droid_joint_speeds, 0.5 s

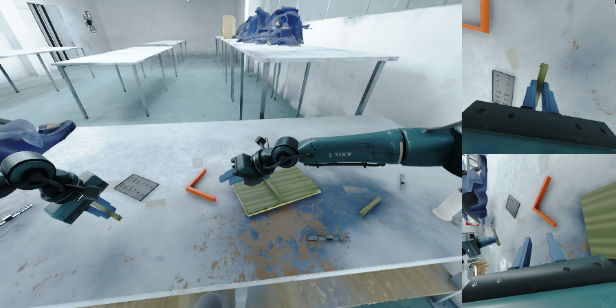R joints 98 41 -113 104 -84 25 50, 517 -41 898, 33 66 -68, 27 -75 -60, 30. L joints 78 72 -84 110 -95 67 -85, 461 305 862, 24 -21 -95, -80 51 -31, 12. Torso joints 331. Base. Camera 117 -9 1276, 82 -8 -57, -10 -99 0

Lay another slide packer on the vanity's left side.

[-0.76, -0.01, 0.71, 0.26, -1.64, -0.14, 1.34, 0.73, 0.05, -0.23, -0.03, 0.17, -0.09, -0.21, -0.79, 1.00, 0.001, 0.000, 0.000, 0.000]
